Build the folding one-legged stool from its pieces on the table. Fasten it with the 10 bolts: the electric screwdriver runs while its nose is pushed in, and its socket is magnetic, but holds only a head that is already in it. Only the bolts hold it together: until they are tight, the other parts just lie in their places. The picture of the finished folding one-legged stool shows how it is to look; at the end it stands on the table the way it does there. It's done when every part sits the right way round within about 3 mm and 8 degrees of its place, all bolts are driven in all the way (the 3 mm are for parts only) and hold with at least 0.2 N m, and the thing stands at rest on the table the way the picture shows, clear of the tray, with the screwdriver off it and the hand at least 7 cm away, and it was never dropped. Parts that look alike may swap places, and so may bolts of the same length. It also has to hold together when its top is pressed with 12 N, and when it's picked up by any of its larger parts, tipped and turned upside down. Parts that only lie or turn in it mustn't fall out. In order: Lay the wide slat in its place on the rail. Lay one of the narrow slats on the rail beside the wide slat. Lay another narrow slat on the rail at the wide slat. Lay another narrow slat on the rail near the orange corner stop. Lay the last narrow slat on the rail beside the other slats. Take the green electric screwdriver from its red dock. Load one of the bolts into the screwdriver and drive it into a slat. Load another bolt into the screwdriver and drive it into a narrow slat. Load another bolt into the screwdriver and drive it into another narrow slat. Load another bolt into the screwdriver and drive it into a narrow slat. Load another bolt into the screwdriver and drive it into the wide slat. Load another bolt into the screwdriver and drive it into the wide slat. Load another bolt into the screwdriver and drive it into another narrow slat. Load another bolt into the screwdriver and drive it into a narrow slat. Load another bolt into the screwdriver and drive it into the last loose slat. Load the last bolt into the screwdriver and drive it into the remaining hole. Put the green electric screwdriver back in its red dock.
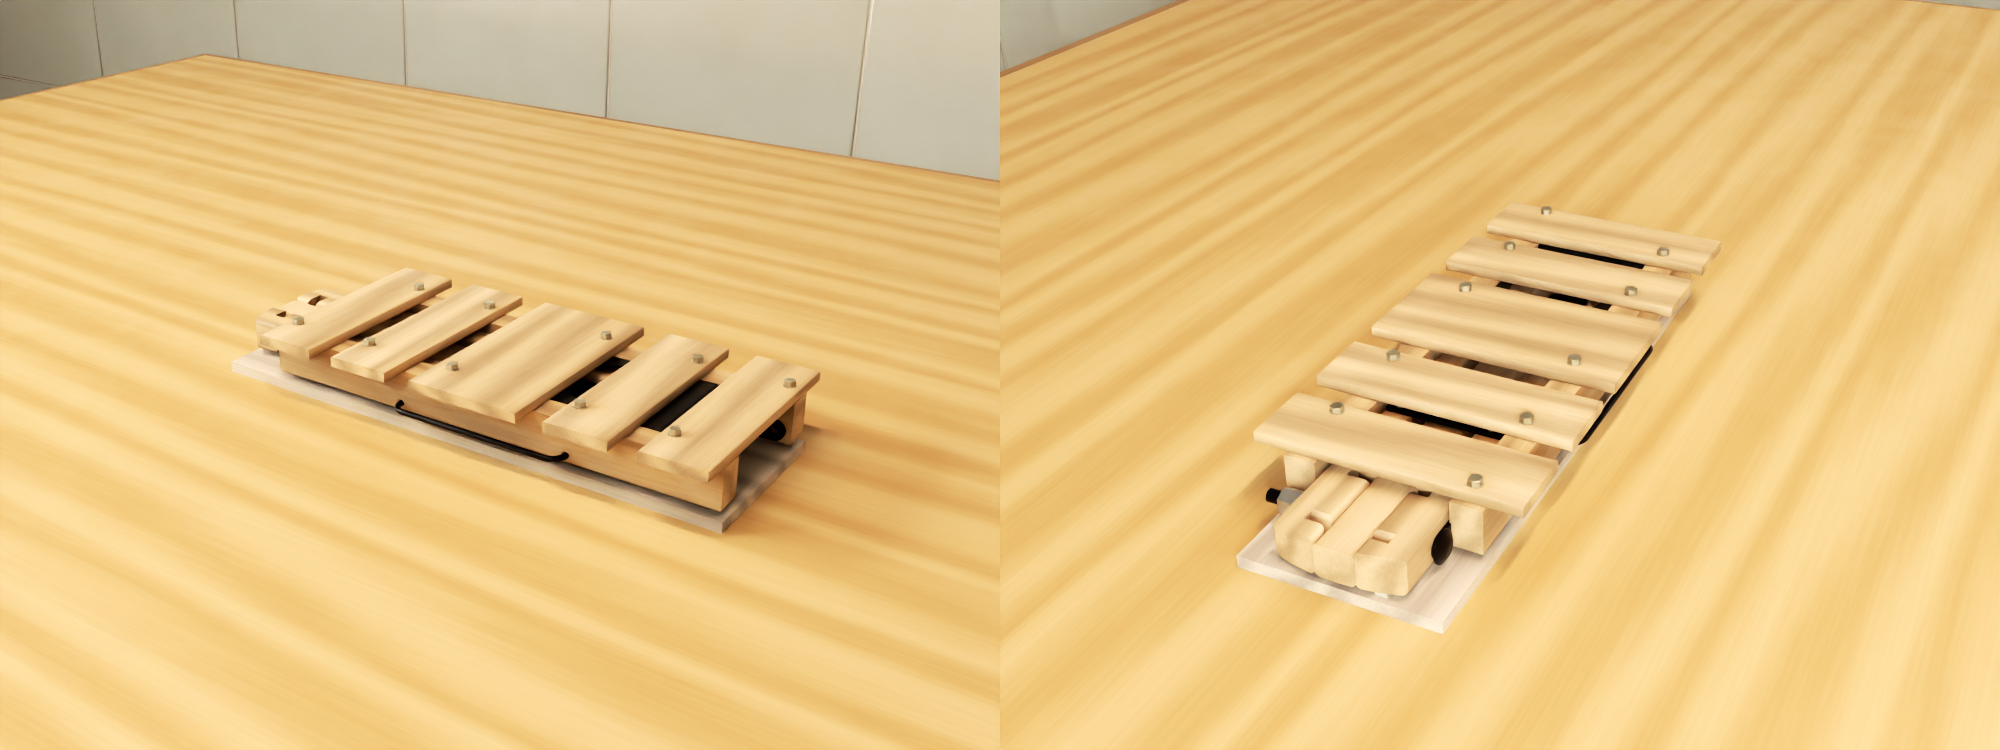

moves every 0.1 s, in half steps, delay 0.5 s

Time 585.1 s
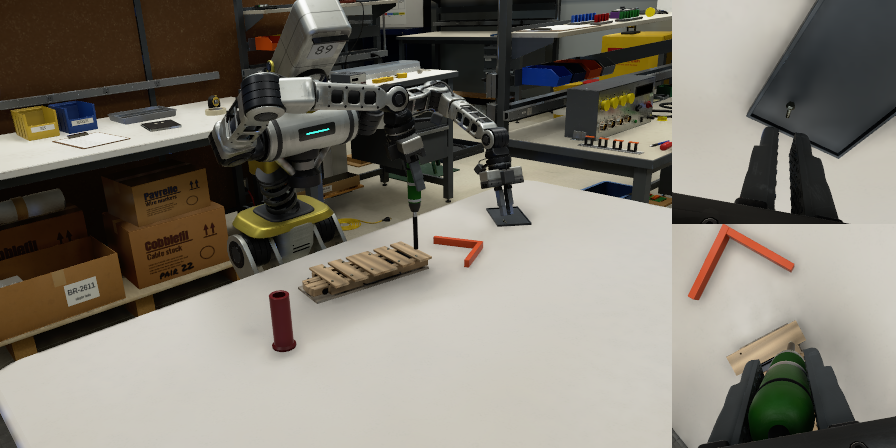C520 R543605601525597506525500403031e463543571 L614651670510594468596500529011e575576747

L500508502
hold
L500502500
hold
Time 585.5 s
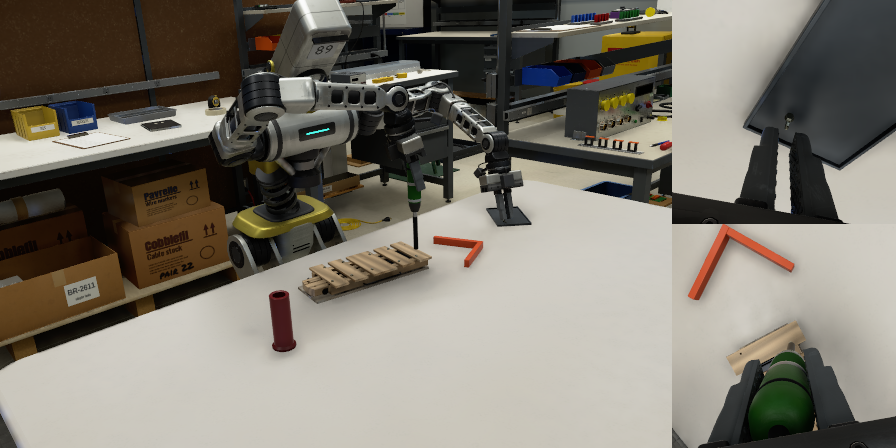C520 R543605601525597506525500403031e463543571 L614655670510594467596500529011e576577746

L498502500500500500489
hold
hold
hold
hold
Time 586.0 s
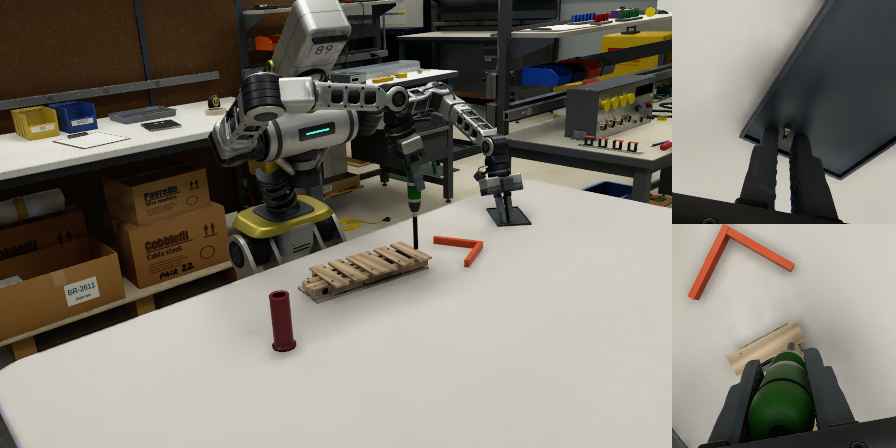C520 R543605601525596506525500403031e463543571 L614656670510594468596500529011e576577746

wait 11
L500498502
L500490502
L501486506
L500494512
L500504514
L499510508
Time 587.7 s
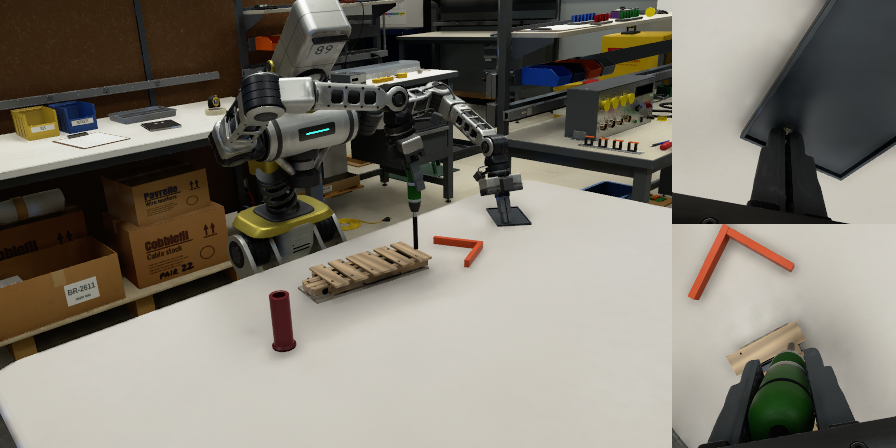C520 R543605601525597506525500403031e463543571 L614656670510594468596500529002e576577747

L500510502
L500506500
L500502500500498500514
L500500500500500500509
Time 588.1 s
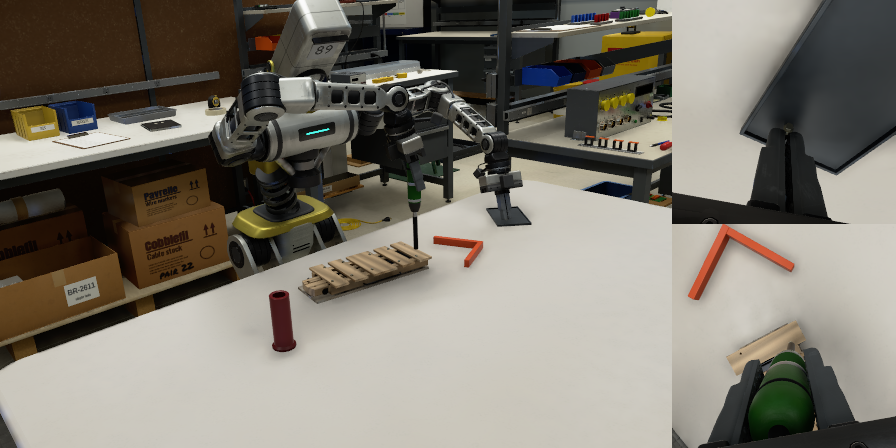C520 R543605601525597506525500403031e463543571 L614655672510594468596500529002e575576748

L500500500500500500500
hold
hold
hold
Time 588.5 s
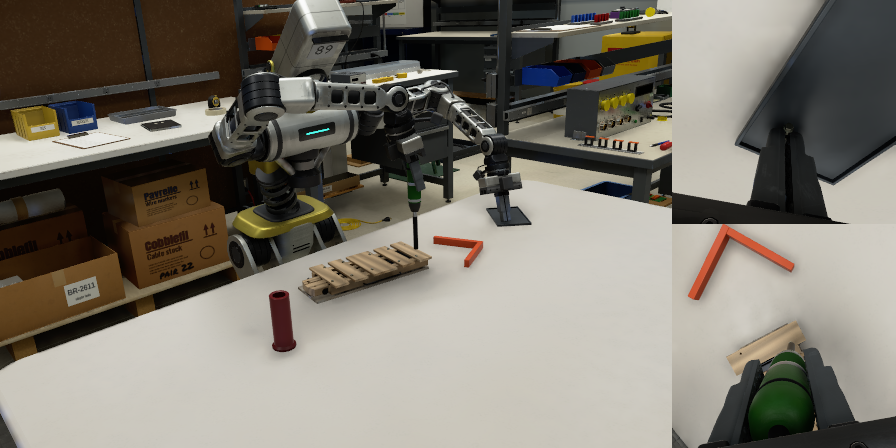C520 R543605601525597506525500403031e463543571 L614656673510594468595500530003e575576748

L500500500504500501500
L500500500517500505500
L502500500526500508500
L502500500530500509500
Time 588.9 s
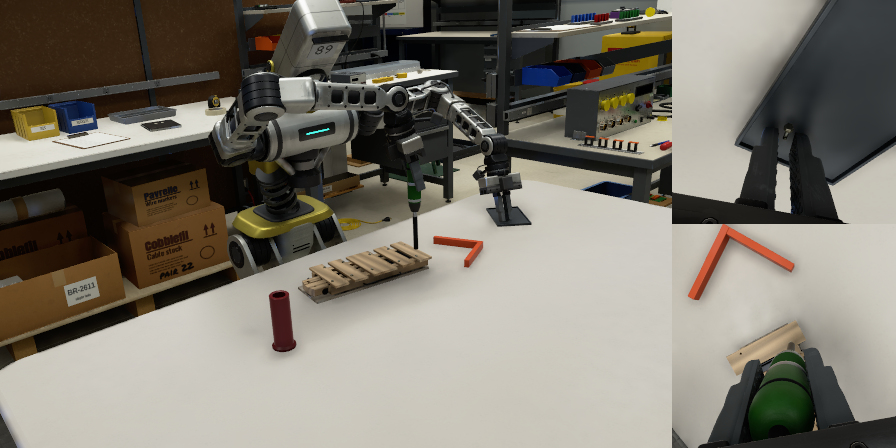C520 R543605601525597506525500403031e463543571 L614656673510594468595500530011e575576748

L500502500530500509500
L500504500530500509500e529524454
L500504500526500508500
L500504500
L500506502504500501500
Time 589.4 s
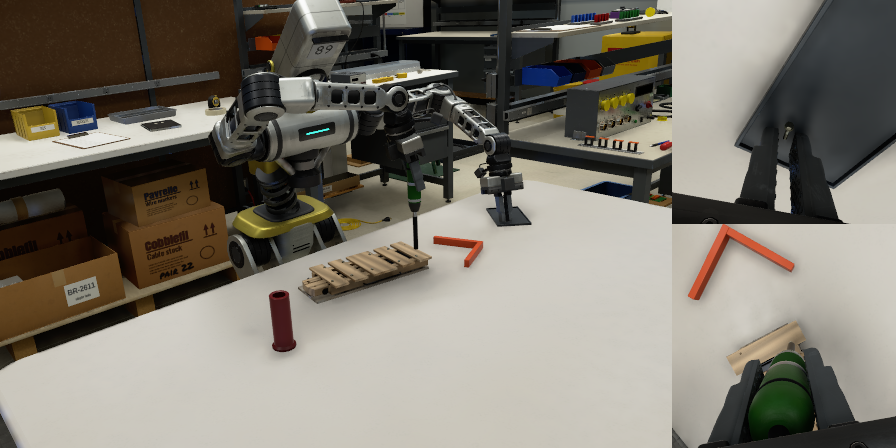C520 R543605601525597506525500403031e463543571 L614656673505598483595500530011e579581743

hold
L500502502500500500489
hold
hold
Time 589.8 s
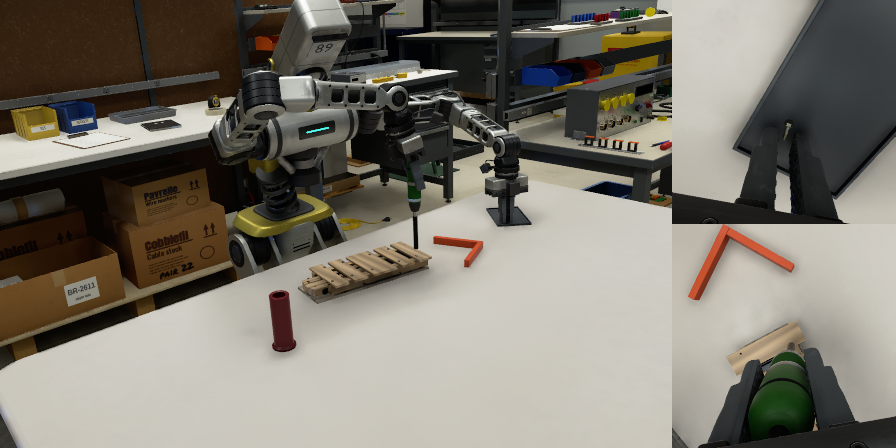C520 R543605601525597506525500403031e463543570 L614657672500600500595500530011e583585735

hold
hold
hold
hold
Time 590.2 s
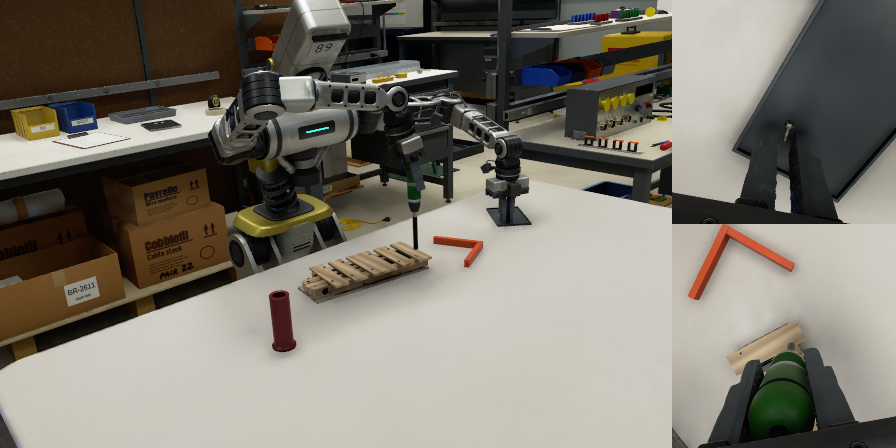C520 R543605601525597506525500403031e463543570 L614657673500600500595500530002e583585735

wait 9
R500498502 L500500500
R499490518 L496482501500498502500
R497478539 L492462499501496504500
R496466562 L476458492504490511500
R495458576 L459468485506480521500
R495456586 L450482480506476525500
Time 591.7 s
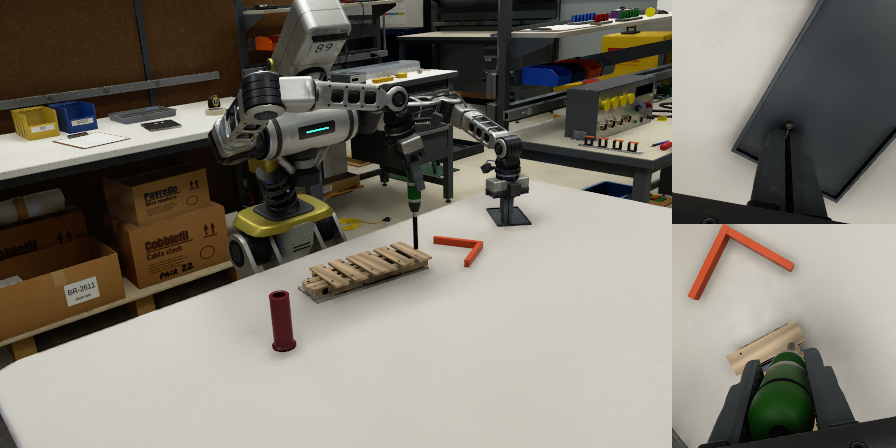C520 R543605601525597506525500403031e463543571 L614657673500600500595500530002e583585735

R496454592 L448490483507474527500
R494454592 L448494481507474527500
R491456591 L448492481507474527500
R492462585 L448492481507474527500
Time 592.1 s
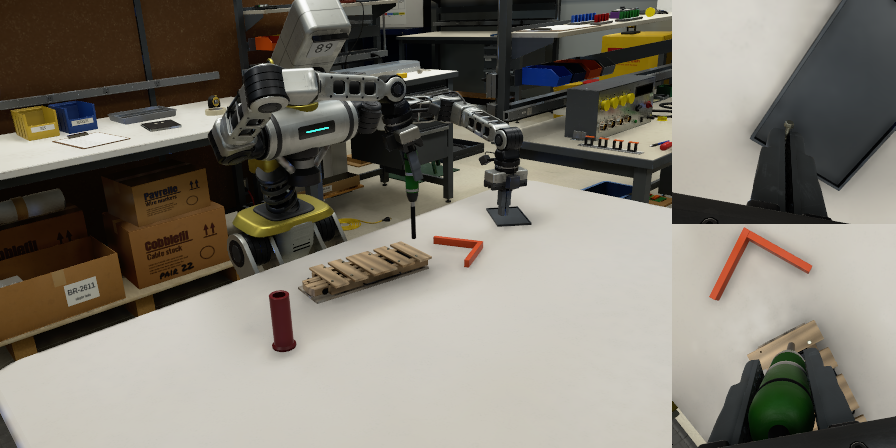C520 R543598615525597506525499403031e465538575 L608649671489599502591509540002e583584735

R497472576 L448492481507474527500
R499494553 L446490479509476529500
R499514529 L445488477511476529500e507502485
R499516508e501500508 L447488477511476529500
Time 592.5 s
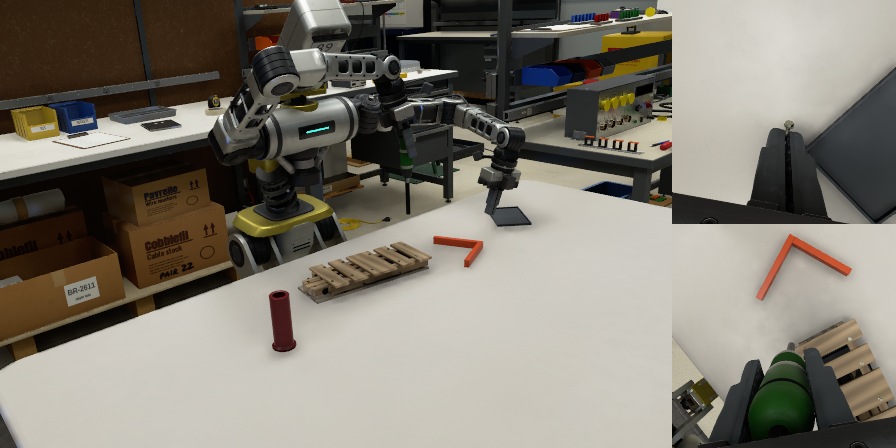C520 R541590632525597506525499403031e470531585 L598648667471596503581522555002e585586731

R500506502 L447488477513478526500
L446488479515480528500
L445488477515480528500
L448488479515480528500
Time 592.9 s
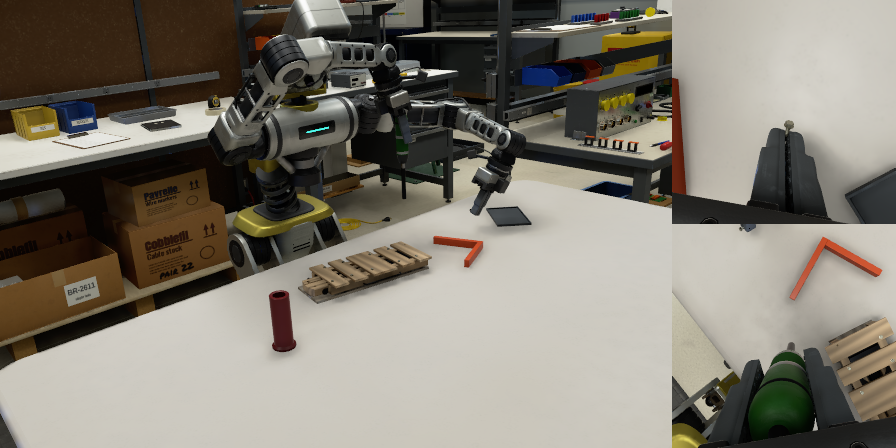C520 R541588644525597506525500403031e474528592 L586646663452588502563533570002e586588728

L448488479517482529500
L448488479519484529500
L448486481521486529500
L448486481521486529500
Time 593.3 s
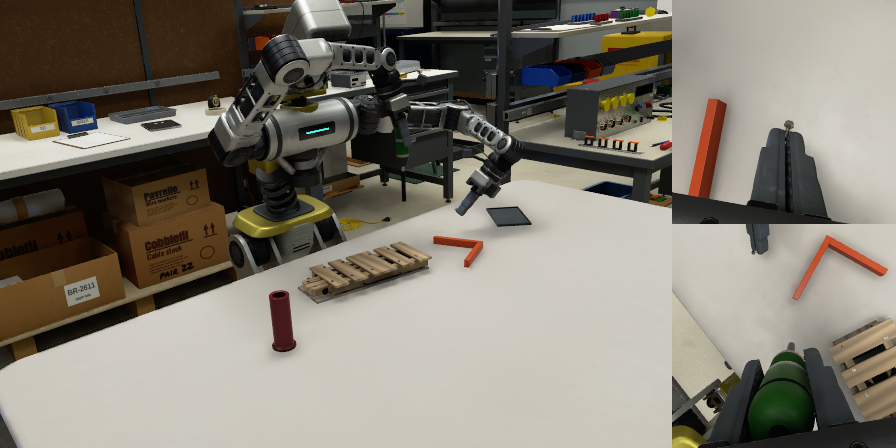C520 R541589644526596506525500403031e474528593 L575643658435576502544535582002e588590724

L450486478521488529500
L452486480521488529500
L452486482521490529500
L452486480523490528500
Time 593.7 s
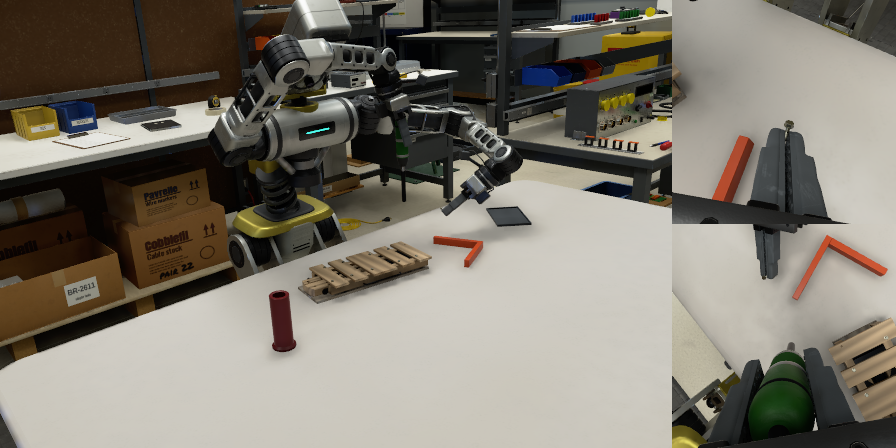C520 R541589644525596506525500403031e474528593 L564640653420560503526530592002e588593720

L452486478523490528500
L454488480521490527500
L460488480518490523500
L469490485515492518500
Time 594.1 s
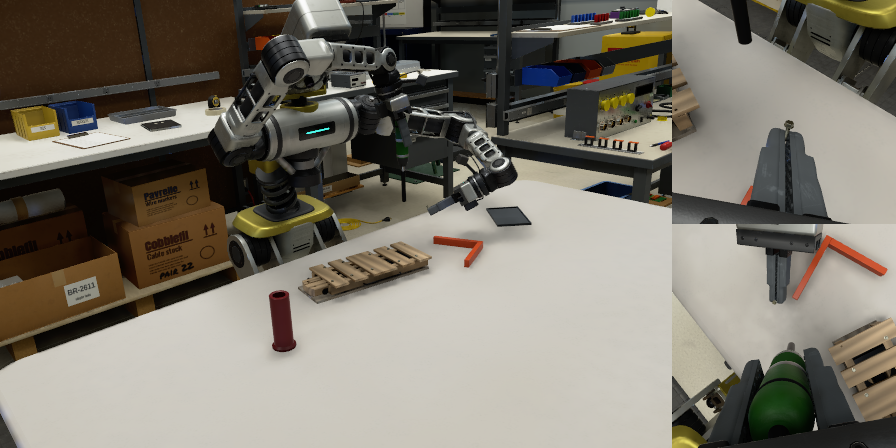C520 R541589644526596506525500403031e473528593 L552637648408539504512517598002e589597715

L476494490511494514500
L487498496
L496498499
L500498500500500500500
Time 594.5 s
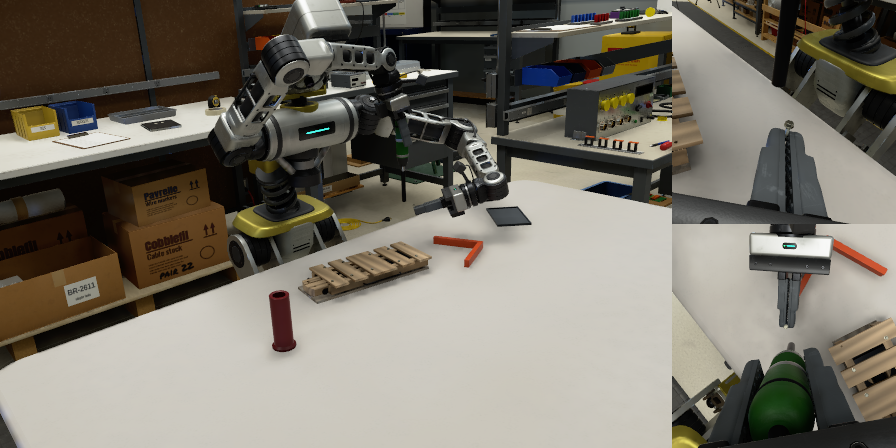C520 R541589644525596506525500403031e473528593 L543634644402521502503504600002e588601712

hold
hold
hold
hold
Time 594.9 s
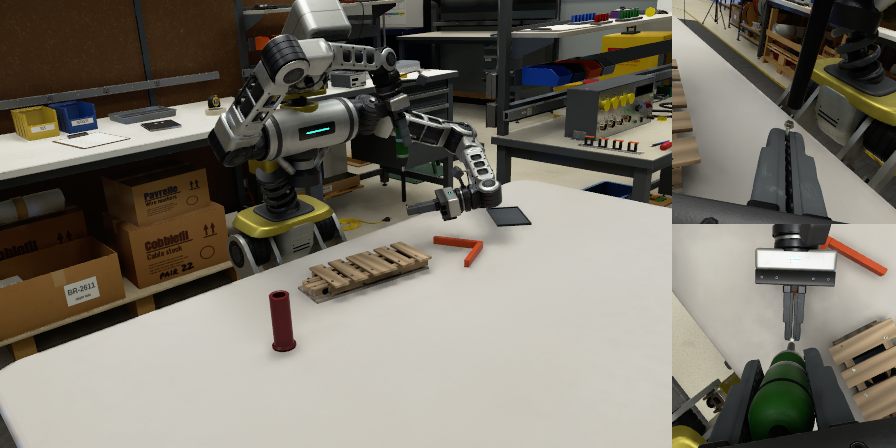C520 R541589644526596506525500403031e473528593 L540634643401516501501500600002e588603711

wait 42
R504498499
R510500500
R512502500
R508504499
R504504499
hold
R500502500
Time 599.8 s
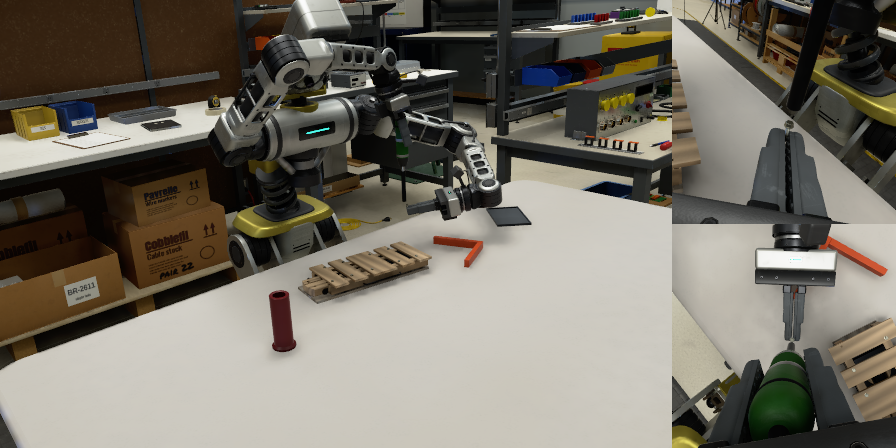C520 R542589644526596506525500403031e474528593 L540634643401516501501500600002e588603711

hold
R500502498
R500504500
hold
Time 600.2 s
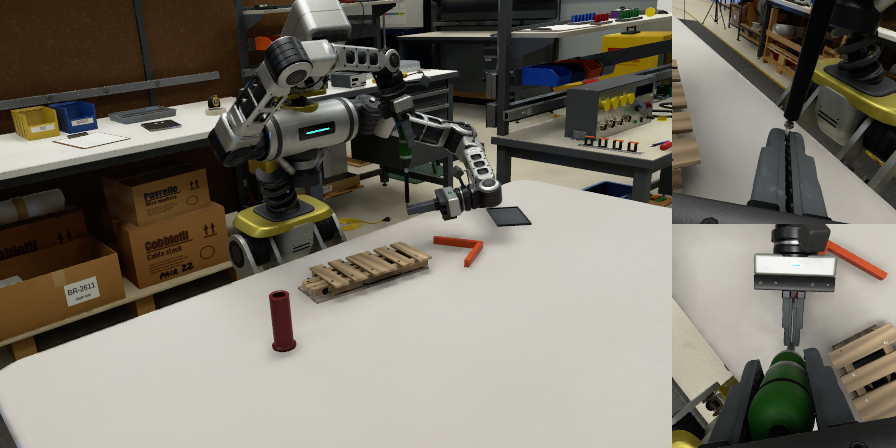C520 R543590644525596506525500403031e475529593 L540634643401516501501500600002e588603711

hold
hold
hold
hold
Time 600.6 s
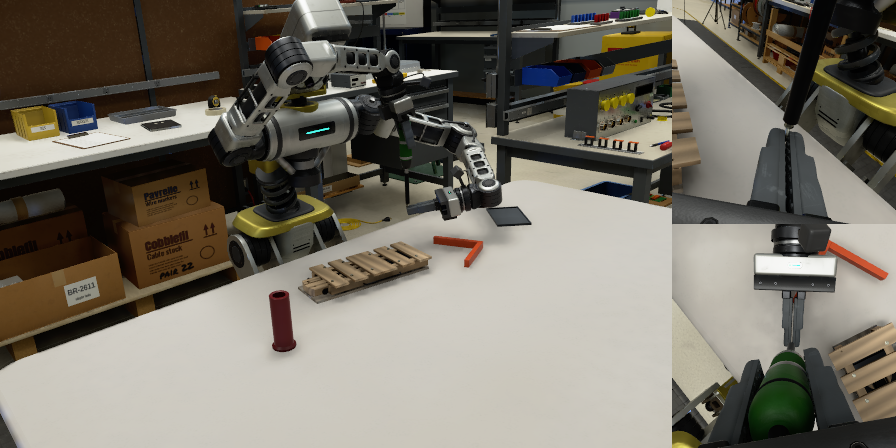C520 R543591644525596506525500403031e475529593 L540634643401516501501500600002e588603711

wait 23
R496500501
R496500501500490500500
R496500503500474500500
R500500502500464500500
R502500502500462500500
R502500502500462500500
R502500502500460500500
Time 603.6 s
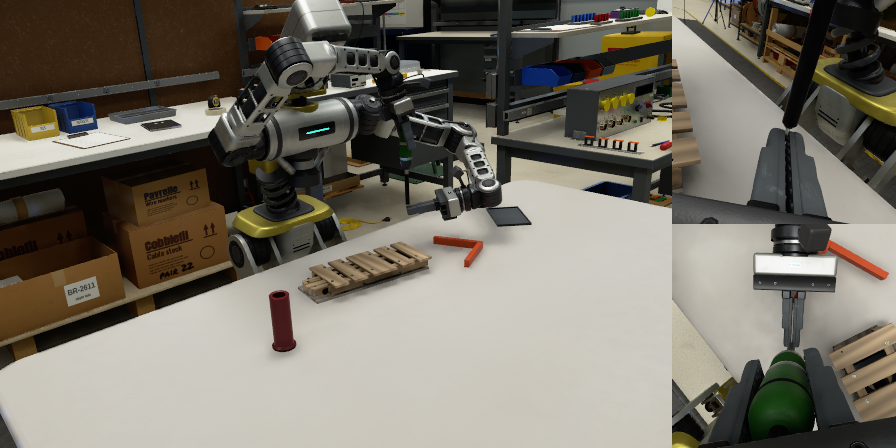C520 R543591644526596507528499404031e475529593 L540634643401516501501500600002e588603711

R500500502500460498500
R498500502500462498500
R498498502500462498500
R498498502500460498500
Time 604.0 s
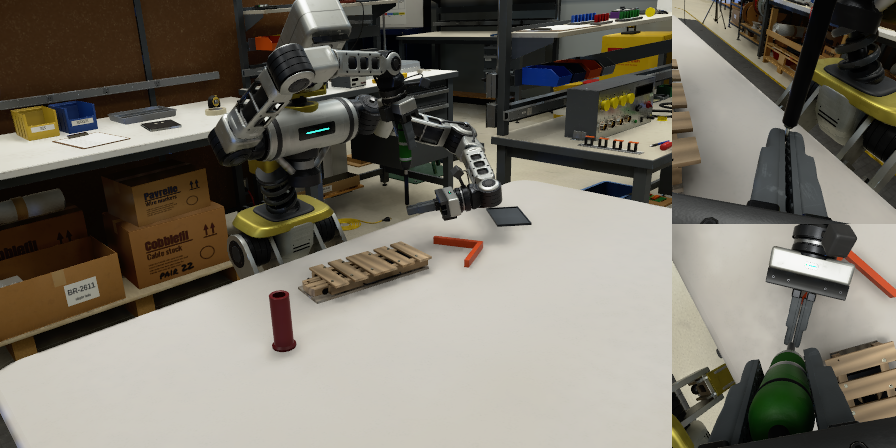C520 R543591644523597513550500413031e477534589 L541634643401516501501500600002e588603711

R498498502500460498500
R498498502500460498500
R498498502500462498500
R496496501500462498500
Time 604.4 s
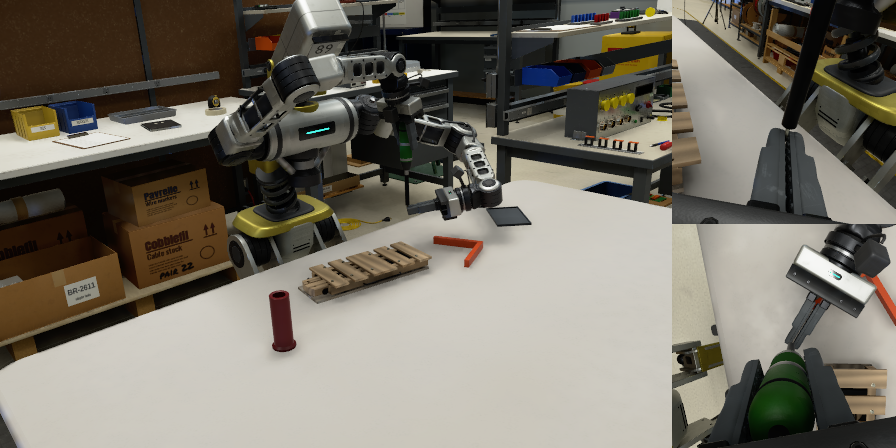C520 R543592645518597519572500431031e479539586 L541634643401516501501500600002e588603711

R496496501502462500500
R498498500502460500500
R498498500500460500500
R498498500500462498500
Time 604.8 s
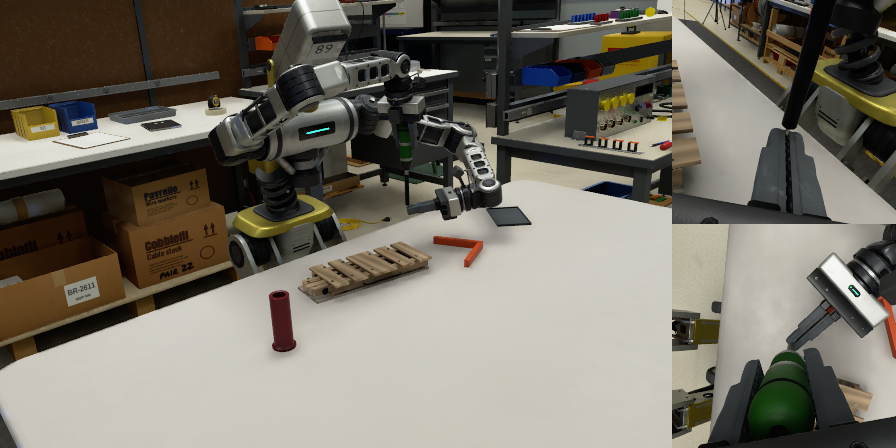C520 R542592646511597523591500458031e482544585 L541634643401516501501500600001e588603711

R498498498500476498500
R500498498500498498500e496494501
R502498500500508500500
R500498500500502500500
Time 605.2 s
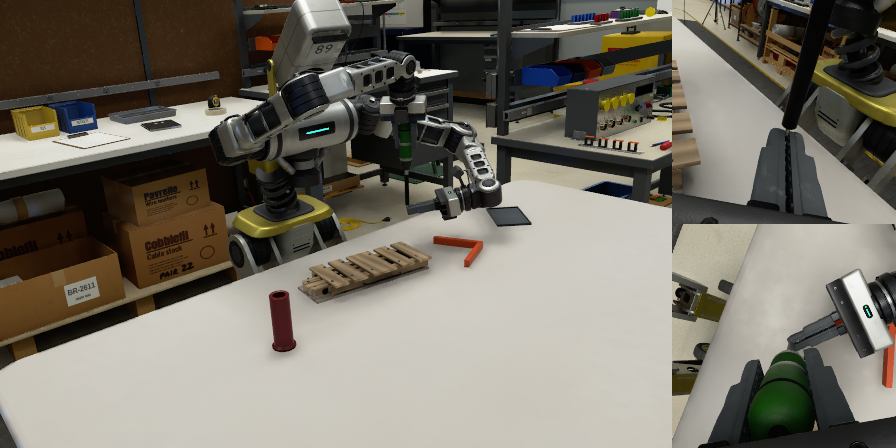C520 R541592646504597526599500486031e485548585 L541634643401516501501500600001e588603711

hold
hold
hold
hold
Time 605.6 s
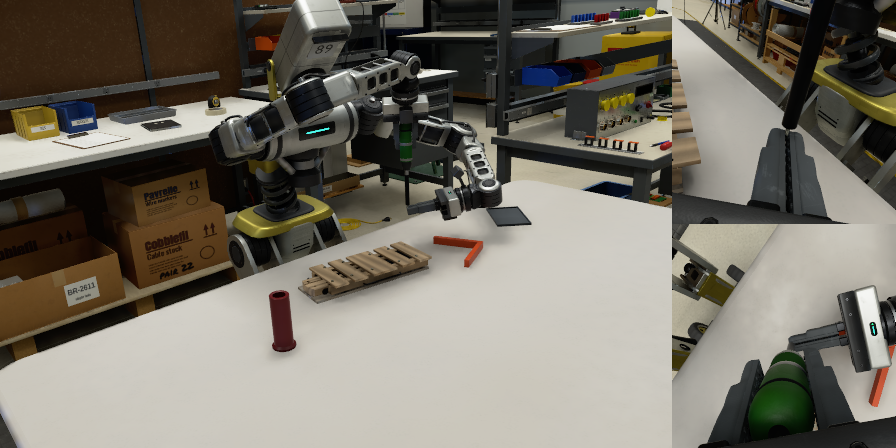C520 R541592645502596526600500494031e485548586 L540634643401516501501500600002e588603711

hold
hold
hold
hold
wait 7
